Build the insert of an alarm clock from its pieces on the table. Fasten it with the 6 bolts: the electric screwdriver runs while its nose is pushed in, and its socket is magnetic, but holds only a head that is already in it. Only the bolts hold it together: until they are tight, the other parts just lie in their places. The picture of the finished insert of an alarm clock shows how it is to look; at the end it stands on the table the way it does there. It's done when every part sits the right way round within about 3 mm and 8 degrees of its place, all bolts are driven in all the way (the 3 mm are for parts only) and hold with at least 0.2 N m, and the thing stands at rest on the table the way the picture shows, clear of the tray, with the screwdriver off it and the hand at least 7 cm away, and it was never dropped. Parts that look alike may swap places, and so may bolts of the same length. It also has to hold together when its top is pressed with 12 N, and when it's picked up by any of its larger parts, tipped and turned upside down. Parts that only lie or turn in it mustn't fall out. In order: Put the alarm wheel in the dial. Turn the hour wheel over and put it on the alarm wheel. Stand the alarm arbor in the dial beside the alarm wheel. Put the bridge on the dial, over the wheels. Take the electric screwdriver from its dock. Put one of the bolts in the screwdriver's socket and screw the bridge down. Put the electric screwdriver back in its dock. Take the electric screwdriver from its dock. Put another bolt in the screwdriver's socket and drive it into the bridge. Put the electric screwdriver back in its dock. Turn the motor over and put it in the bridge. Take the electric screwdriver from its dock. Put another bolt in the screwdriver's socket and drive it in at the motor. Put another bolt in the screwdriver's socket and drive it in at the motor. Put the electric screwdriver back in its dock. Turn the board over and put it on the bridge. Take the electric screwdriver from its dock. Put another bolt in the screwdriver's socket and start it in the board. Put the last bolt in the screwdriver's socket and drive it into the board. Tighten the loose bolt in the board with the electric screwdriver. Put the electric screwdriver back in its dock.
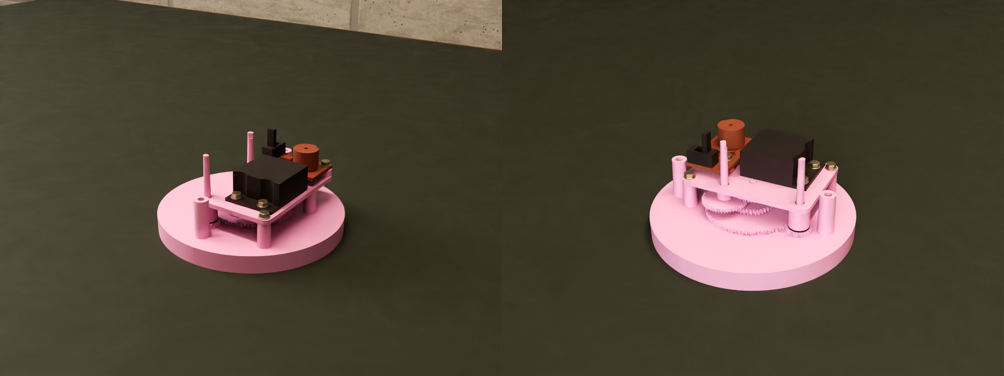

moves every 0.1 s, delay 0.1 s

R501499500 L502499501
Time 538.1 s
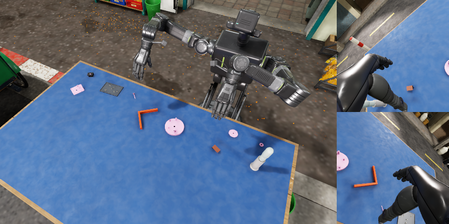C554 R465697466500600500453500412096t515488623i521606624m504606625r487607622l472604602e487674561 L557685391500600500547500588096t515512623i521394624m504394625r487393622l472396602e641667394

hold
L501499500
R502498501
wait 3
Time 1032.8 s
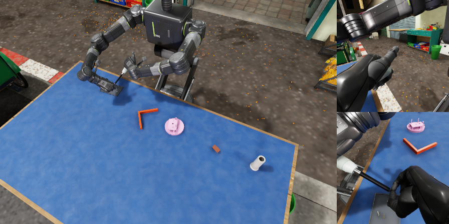C554 R406744485519580557582520446000t517539606i519551608m506545563r489543556l478542551e382699545 L439731525519575564571534438000t567405580i522452587m505461580r489464575l471452576e512673460

L504499497493504494500
L503498497494504494500
L503497497494504494500
L503497497494504494500
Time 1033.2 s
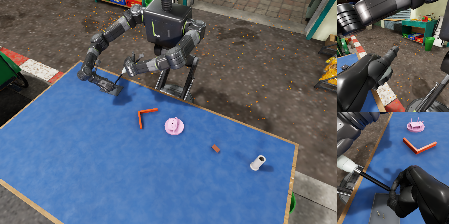C554 R406744485519580557581520446000t518539606i519551608m506545563r489543556l478542551e382699544 L441731524530578555569522432000t567405580i522452587m505461579r489464575l471452576e508667463

L503498498494504494500
L503499499494503494500
L503498499
hold
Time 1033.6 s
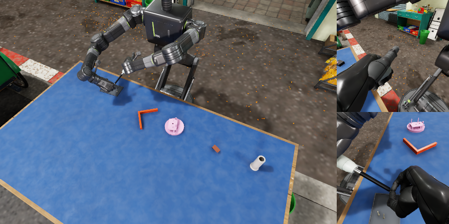C554 R406744485519580557582520446000t518539606i519551608m506545563r489543556l478542551e382699544 L442731523539579547567510427000t567405580i522453587m505461579r489464575l471452576e504662465

hold
hold
hold
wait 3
Lm500500495
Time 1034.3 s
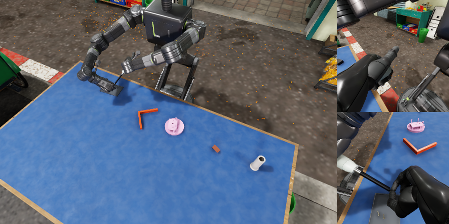C554 R406744485519580557582520446000t518539606i519551608m506545563r489543556l478542551e382699545 L442731523540579547567510426000t567405580i522453587m505461579r489464575l471452576e504662465

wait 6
Lm500500495
hold
L500499501501499502500
L499499502503497505500
L499499502505496506500
R502498501 L499499502505496507500
L498500502505496507500
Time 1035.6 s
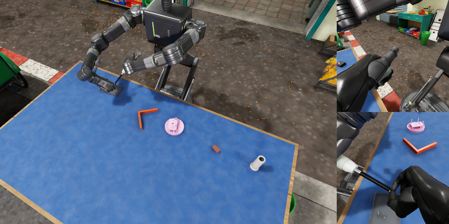C554 R406744485519580557581520446000t518539606i519551608m506545563r489543556l478542551e382699545 L441731524533578553569518430000t567405580i522453587m505461579r489464575l471452576e508666463

L498500503506495507500
L498499502506495507500
L498498502506496507500
L498497502506496507500
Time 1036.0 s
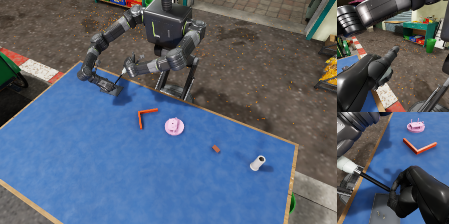C554 R406744485519580557581520446000t518539606i519551608m506545563r489543556l478542551e382699545 L440731525522576561570530436000t567405580i522453587m505461579r489464575l471452576e512673460

L499498501505496507500
L500499502505495507500m500500495
L499498502506495507500
L499498502506496507500
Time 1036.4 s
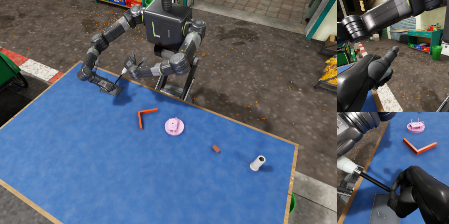C554 R406744485519580557582520446000t518539606i519551608m506545563r489543556l478542551e382699545 L438731526511572568571542443000t567405580i522453586m505461579r489464575l471452576e517680459

L498498501505496507500
L498498501505496507500
L498498501505496507500
L499498501504497505500
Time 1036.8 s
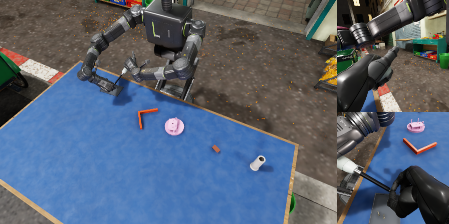C554 R406744485519580557581520446000t518539606i519551608m506545563r489543556l478542551e382699545 L437730527500567574569554451000t567405580i522453586m505461579r489464575l471452576e521688458

L500498501502498502500
hold
hold
hold
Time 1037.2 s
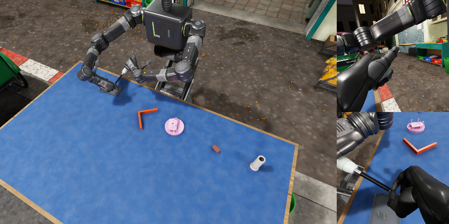C554 R406744485519580557582520446000t518539606i519551608m506545563r489543556l478542551e382699545 L436730527497565576568557455000t567405580i522453586m505461579r489464575l471452576e522689458

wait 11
Lm500500495
hold
L500498500501499502500
L499498501503498504500
L499497501505496506500i500502496
L499497502505496506500
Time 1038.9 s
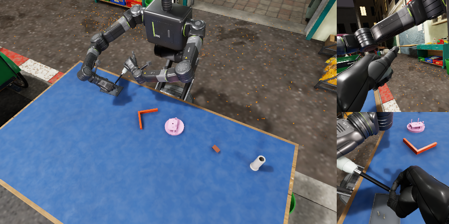C554 R406744485519580557582520446000t518539606i519551608m506545563r489543556l478542551e382699545 L436730528493562578567561458000t567405580i522453586m505462579r489464575l471452576e524694459

L499497502505496507500r500500496l500501498
L498497503505496507500i500501495
L498497502506496507500m500500495
L499497502506496507500r500500496
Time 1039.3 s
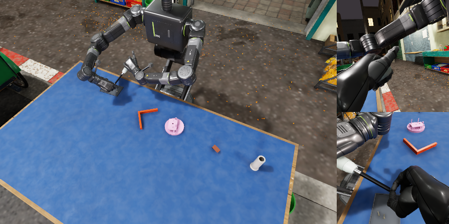C554 R406744485519580557582520446000t518539606i519551608m506545563r489543556l478542551e382699545 L434729529482555582564570467000t567405580i522453586m505462578r489464574l471453575e527702460

L499497501506496507500
L499497501505496507500m500500495
L499497501505496506500
L499497501505496506500
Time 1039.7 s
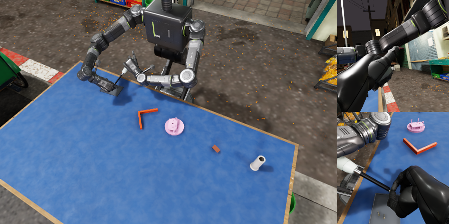C554 R406744485519580557582520446000t518539606i519551608m506545563r489543556l478542551e382699545 L433728529472545585558578477000t567405580i522453586m505462578r489465574l471453575e530710463

L499497501505496507500r499500496
L499497500506496507500
L499497500506496507500i500501496
L499497500505496507500
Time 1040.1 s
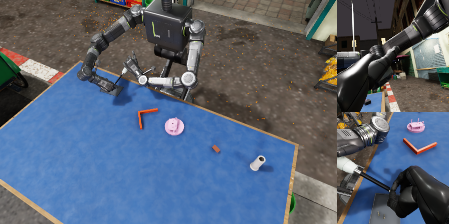C554 R406744485519580557581520446000t518539606i519551608m506545563r489543556l478542551e382699545 L432727530464535586552585487000t567405580i522453586m505462578r489465574l471453575e533718468

L500497500504497505500
hold
hold
hold
